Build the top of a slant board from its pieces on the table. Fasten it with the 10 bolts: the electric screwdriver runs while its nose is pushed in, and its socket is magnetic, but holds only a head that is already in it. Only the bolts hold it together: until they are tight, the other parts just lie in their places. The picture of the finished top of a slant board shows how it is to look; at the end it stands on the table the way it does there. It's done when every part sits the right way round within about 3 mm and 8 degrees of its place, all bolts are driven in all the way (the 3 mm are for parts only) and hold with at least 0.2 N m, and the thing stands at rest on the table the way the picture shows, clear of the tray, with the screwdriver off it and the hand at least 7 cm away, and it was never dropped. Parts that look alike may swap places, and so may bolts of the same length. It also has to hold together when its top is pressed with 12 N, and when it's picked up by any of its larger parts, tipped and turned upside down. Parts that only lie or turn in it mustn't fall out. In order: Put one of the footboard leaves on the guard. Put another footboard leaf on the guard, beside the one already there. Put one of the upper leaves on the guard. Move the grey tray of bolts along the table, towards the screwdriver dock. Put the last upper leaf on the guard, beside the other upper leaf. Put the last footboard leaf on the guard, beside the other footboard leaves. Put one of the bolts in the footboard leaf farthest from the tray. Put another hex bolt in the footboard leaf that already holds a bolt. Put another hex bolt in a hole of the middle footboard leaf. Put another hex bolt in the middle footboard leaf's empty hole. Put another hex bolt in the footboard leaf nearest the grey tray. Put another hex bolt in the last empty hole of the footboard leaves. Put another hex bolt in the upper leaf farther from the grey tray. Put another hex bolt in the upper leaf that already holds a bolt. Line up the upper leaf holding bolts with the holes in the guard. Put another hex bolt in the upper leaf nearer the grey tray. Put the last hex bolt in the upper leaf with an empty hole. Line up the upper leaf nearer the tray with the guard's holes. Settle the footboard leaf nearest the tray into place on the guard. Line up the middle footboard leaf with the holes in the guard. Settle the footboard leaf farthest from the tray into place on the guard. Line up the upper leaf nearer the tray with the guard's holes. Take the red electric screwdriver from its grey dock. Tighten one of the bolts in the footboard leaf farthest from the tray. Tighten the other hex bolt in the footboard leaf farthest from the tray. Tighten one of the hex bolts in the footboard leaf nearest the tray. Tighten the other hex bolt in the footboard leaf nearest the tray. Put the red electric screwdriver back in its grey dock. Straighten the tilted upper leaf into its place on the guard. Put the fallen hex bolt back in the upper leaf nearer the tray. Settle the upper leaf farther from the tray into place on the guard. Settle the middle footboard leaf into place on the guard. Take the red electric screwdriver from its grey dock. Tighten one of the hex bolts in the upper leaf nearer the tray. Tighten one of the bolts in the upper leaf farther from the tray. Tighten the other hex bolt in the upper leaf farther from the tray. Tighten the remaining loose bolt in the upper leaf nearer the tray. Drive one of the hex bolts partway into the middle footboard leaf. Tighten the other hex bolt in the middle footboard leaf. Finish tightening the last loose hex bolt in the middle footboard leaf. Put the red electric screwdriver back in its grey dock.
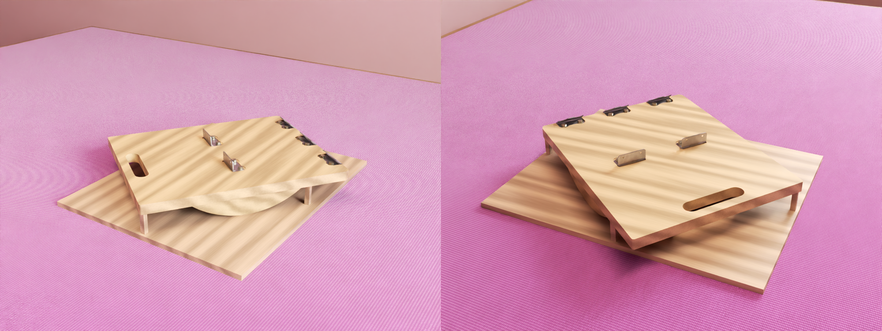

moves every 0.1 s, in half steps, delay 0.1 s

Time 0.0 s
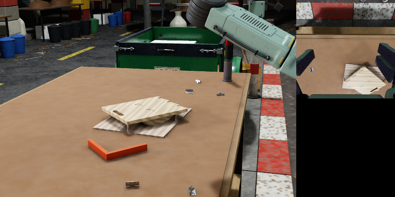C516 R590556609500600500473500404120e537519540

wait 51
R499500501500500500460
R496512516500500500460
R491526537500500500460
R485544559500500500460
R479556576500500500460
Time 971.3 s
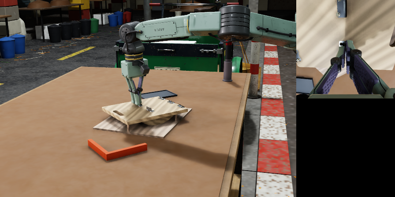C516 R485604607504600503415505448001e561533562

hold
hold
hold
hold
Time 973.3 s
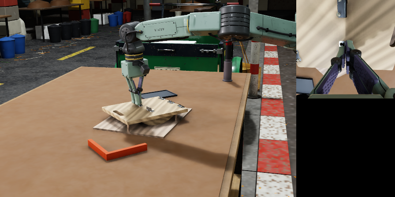C516 R486604607504600502415505448000e561533562

hold
R501502501
hold
hold
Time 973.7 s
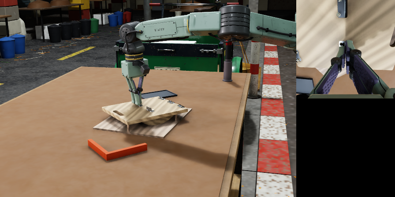C516 R486604607504600502415505448000e561533562

R501502501
hold
hold
hold
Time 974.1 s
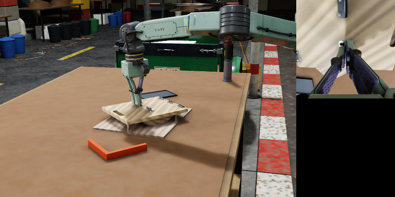C516 R486604607504600502415505448000e561532562

hold
hold
hold
hold
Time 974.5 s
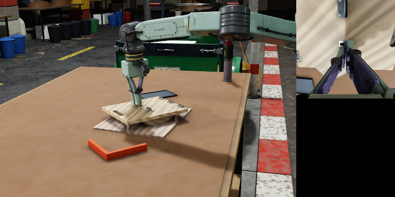C516 R486604607504600502415505448000e561532562

hold
hold
hold
R501500501
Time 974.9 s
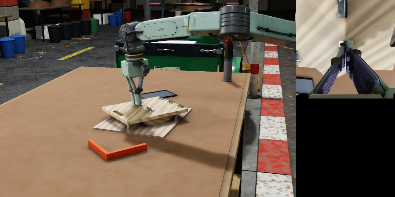C516 R486604607504600502415505448000e561532562

R499498501
R499494501
R500492503
hold
